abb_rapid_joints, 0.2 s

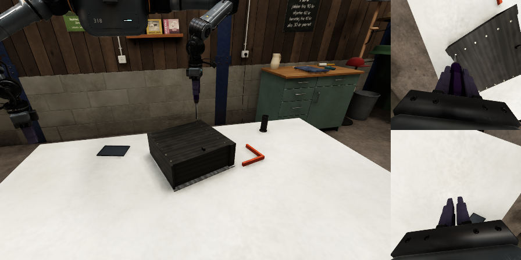R joints 31 59 -53 96 -75 -28 4, 392 -371 209, 0 0 -100, -94 -34 0, 11. L joints 90 75 -121 130 -66 -19 22, 293 345 305, 1 0 -100, 87 -49 0, 27. Torso joints 640. Base. Camera 1208 74 581, -85 24 -46, 28 96 -2
T_ROB_R: MoveAbsJ [31.4,58.5,-53.0,96.2,-75.4,-28.3,4.4], vmax, fine, tool0;
T_ROB_R: g_MoveTo 10.9;
T_ROB_L: MoveAbsJ [90.5,74.8,-120.6,130.0,-65.8,-19.1,22.0], vmax, fine, tool0;
T_ROB_L: g_MoveTo 27.3;
Set_torso [639.6];
Set_base [0.0,0.0,0.0];

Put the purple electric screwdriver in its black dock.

T_ROB_R: MoveAbsJ [31.4,58.5,-53.1,96.1,-75.4,-28.3,4.3], vmax, fine, tool0;
T_ROB_L: MoveAbsJ [91.2,75.2,-120.0,130.7,-67.1,-18.3,22.6], vmax, fine, tool0;
T_ROB_L: g_MoveTo 0.0;
